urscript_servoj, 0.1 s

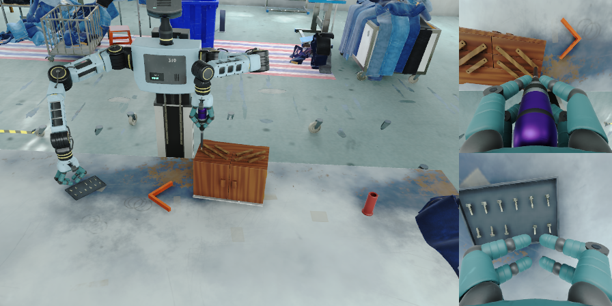R joints 76 57 -109 76 -88 53 -114, 506 -370 778, 8 8 -99, 68 -74 0, 10, tips 19 -13 109, 19 13 110, -19 13 109, -19 -13 109. L joints 116 49 -102 102 -72 93 -38, 466 199 1095, 0 -1 -100, -1 -100 1, 10, tips 18 13 130, 19 -13 130, -19 -8 129, -19 7 130. Torso joints 720. Base. Camera 1777 289 1832, -83 2 -56, -1 100 5
servoj([1.3283, 0.9955, -1.9058, 1.3332, -1.5289, 0.9187, -1.9844]) # right
rq_move(233) # right
set_thumb([0.019, -0.013, 0.109]) # right
set_index([0.019, 0.013, 0.110]) # right
set_middle([-0.019, 0.013, 0.109]) # right
set_ring([-0.019, -0.013, 0.109]) # right
servoj([2.0177, 0.8485, -1.7881, 1.7820, -1.2588, 1.6225, -0.6646]) # left
rq_move(233) # left
set_thumb([0.018, 0.013, 0.130]) # left
set_index([0.019, -0.013, 0.130]) # left
set_middle([-0.019, -0.008, 0.129]) # left
set_ring([-0.019, 0.007, 0.130]) # left
set_torso([0.720])
set_base([0.000, 0.000, 0.0000])

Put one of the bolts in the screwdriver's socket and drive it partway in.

servoj([1.3284, 0.9961, -1.9060, 1.3341, -1.5296, 0.9182, -1.9837]) # right
rq_move(232) # right
set_thumb([0.019, -0.013, 0.110]) # right
servoj([2.0142, 0.8536, -1.7898, 1.7901, -1.2635, 1.6173, -0.6621]) # left
rq_move(255) # left
set_thumb([0.017, -0.013, 0.114]) # left
set_index([0.023, 0.028, 0.095]) # left
set_middle([-0.013, 0.018, 0.112]) # left
set_ring([-0.013, -0.021, 0.111]) # left
set_base([0.000, 0.000, 0.0001])
